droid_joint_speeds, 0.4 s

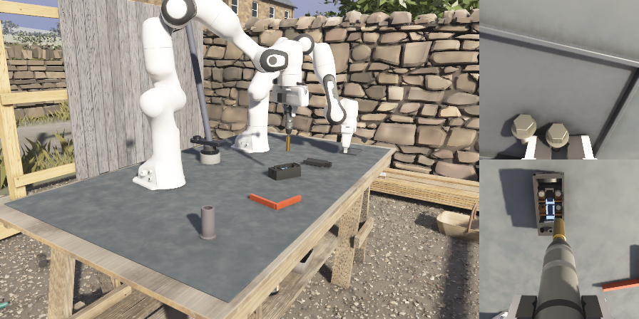R joints 18 -5 25 132 3 53 -21, 423 -14 284, 1 1 -100, 89 -46 0, 31. L joints -25 29 -2 136 3 15 -195, 498 586 16, 0 0 -100, 25 -97 0, 10. Camera 1057 -1378 490, -52 81 -27, 84 54 2

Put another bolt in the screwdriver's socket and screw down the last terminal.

[0.00, 0.00, 0.00, 0.00, 0.00, 0.00, 0.00, 1.00, 0.00, 0.00, 0.00, 0.00, 0.00, 0.00, 0.00, 1.00]
